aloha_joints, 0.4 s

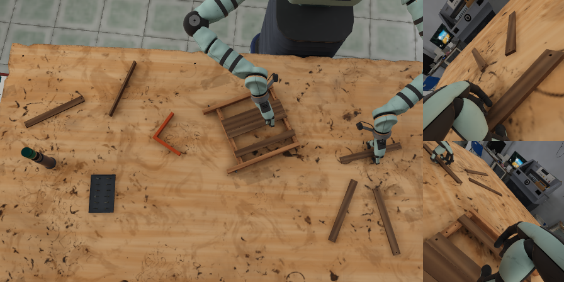R joints 56 67 -55 113 68 -60 60, 525 -192 88, 0 9 -100, 93 37 3, 21, tips 14 16 91, 14 63 92, 5 37 62. L joints 73 51 -82 81 58 -65 102, 627 240 -2, 0 0 -100, -96 -28 0, 22, tips 14 -16 91, 14 -63 91, 5 -36 62. Torso joints 205. Base. Camera 984 -394 1466, -25 -1 -97, -5 100 1
[1.266, 0.892, -1.428, 1.415, 1.007, -1.143, 1.778, 0.27, 0.014, -0.016, 0.091, 0.014, -0.063, 0.091, 0.005, -0.036, 0.062, 0.977, 1.173, -0.965, 1.973, 1.195, -1.045, 1.053, 0.26, 0.014, 0.016, 0.091, 0.014, 0.063, 0.092, 0.005, 0.037, 0.062, 0.205, 0.000, 0.000, 0.000]

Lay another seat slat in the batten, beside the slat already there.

[1.261, 0.886, -1.429, 1.407, 1.002, -1.137, 1.778, 0.22, 0.014, -0.019, 0.090, 0.014, -0.061, 0.091, 0.005, -0.036, 0.062, 0.979, 1.171, -0.966, 1.969, 1.199, -1.045, 1.049, 0.27, 0.014, 0.016, 0.091, 0.014, 0.063, 0.092, 0.005, 0.037, 0.062, 0.205, 0.000, 0.000, 0.000]
